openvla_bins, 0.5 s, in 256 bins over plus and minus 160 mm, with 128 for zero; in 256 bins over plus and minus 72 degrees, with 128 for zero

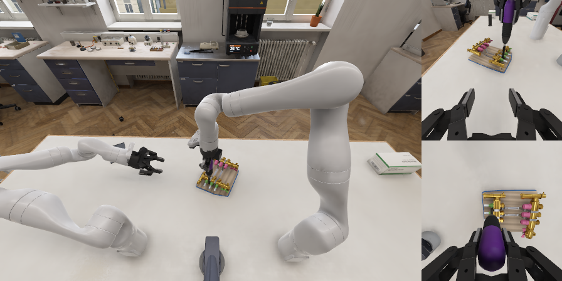R -8 111 744, -1 68 74, 44 -66 61, 35. L -260 125 818, 87 30 40, 6 73 -68, 60. Camera 826, 0 -68 -73

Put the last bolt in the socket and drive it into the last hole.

128 129 128 128 128 128 0 128 128 128 128 128 128 179
